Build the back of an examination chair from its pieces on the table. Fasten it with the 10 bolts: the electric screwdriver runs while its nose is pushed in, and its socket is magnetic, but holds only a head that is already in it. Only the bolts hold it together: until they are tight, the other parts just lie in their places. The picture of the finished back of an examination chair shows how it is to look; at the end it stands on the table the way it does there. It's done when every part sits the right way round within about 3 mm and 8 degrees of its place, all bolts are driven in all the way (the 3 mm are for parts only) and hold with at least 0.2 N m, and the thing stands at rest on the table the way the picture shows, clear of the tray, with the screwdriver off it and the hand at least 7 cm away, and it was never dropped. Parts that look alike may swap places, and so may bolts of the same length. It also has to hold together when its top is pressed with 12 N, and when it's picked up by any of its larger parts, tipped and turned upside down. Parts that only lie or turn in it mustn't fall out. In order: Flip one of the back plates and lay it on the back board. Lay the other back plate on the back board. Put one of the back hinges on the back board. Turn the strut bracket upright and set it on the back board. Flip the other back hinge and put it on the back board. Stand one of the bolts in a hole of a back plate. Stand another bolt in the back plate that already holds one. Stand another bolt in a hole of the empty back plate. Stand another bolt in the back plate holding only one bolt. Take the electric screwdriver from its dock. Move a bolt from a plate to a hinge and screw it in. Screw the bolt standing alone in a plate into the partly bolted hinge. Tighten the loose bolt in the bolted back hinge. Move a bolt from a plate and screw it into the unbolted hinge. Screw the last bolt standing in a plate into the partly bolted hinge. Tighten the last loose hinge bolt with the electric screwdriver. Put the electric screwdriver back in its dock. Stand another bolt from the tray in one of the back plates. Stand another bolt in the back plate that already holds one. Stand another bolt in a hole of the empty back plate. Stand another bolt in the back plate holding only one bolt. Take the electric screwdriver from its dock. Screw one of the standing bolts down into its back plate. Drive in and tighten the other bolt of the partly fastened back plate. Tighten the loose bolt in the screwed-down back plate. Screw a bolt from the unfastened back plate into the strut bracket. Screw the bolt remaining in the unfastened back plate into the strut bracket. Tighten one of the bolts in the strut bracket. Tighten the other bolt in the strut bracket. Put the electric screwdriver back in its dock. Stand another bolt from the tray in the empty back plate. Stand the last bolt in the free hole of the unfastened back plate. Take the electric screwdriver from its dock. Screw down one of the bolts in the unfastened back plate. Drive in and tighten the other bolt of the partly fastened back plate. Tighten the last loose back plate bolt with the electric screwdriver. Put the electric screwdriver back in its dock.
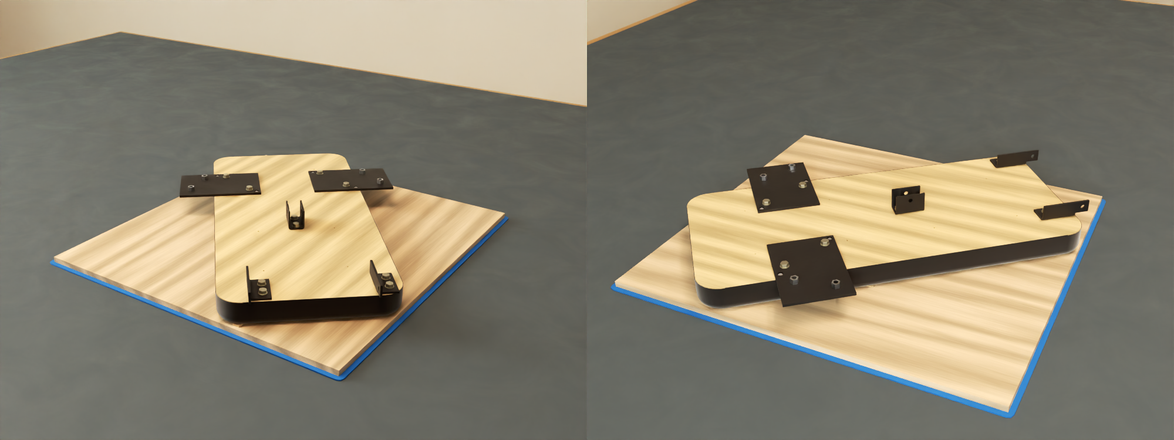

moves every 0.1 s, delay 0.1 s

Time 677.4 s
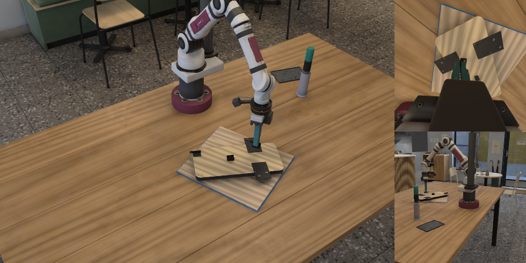C541 R550741516498600498462497408001

R456496469498485501500
R454497473499485501500
R452501475499486501500
R450505478498486501500
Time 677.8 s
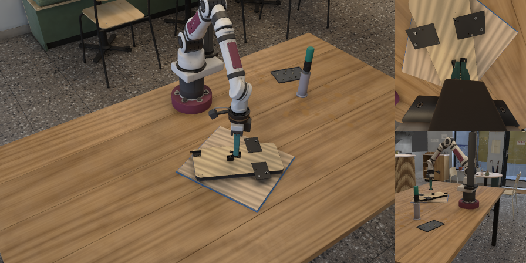C541 R529739501500600497486497401001

R450507482498487501500
R453509486499488501500
R462511491499490501500
R473513494499493501500
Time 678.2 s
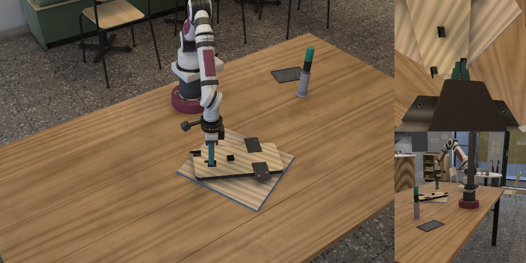C541 R508742493501600495505495400001

R485513497499496502500
R493512499
hold
R499502500499500500500
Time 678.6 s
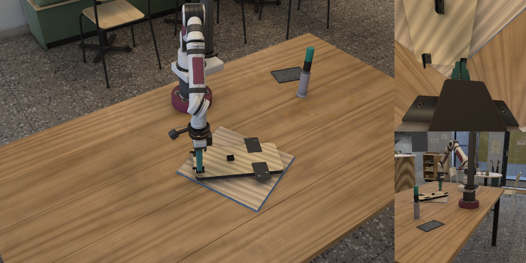C541 R500746491500600495512495401001

R500500500
hold
hold
hold
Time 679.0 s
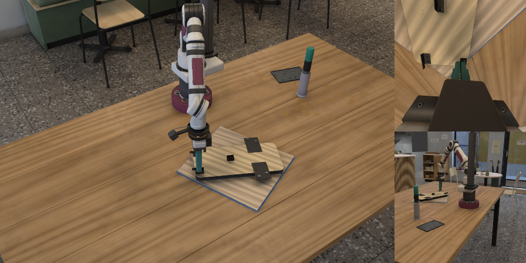C541 R500747491500600494512494401001

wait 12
R500501500
R500502499
R501503499
R501503500
R500504500
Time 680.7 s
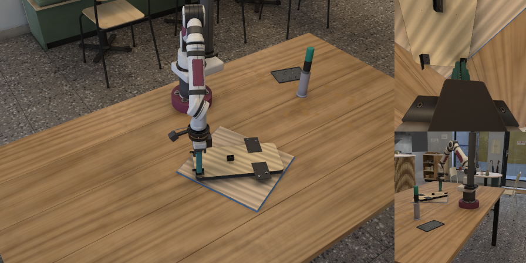C541 R500748491500600494512494401001

R500504500
R500503500
R501503500
hold
